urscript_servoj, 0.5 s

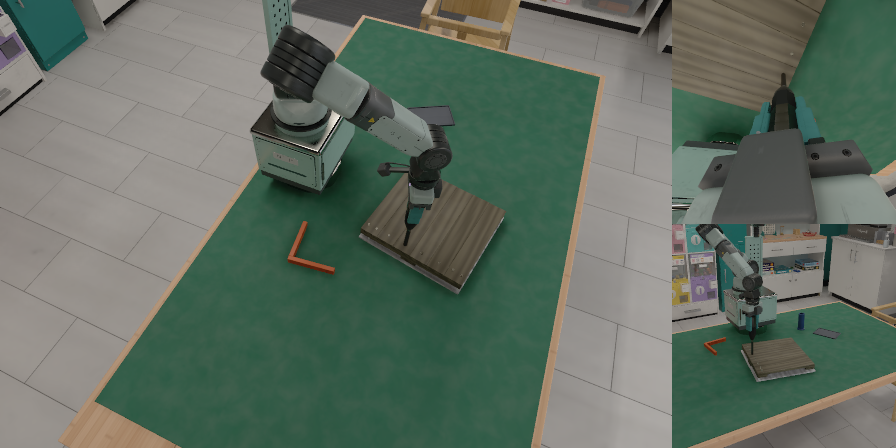R joints 67 47 61 122 -58 50 10, 372 -173 195, -2 -1 -100, 35 -94 0, 34. Camera 463 -848 1108, -23 51 -83, 91 41 0
servoj([1.1696, 0.8187, 1.0658, 2.1217, -1.0165, 0.8758, 0.1760])
rq_move(163)

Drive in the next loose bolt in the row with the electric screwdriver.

servoj([1.1816, 0.8069, 1.1040, 2.0727, -0.9517, 0.9268, 0.1182])
rq_move(189)
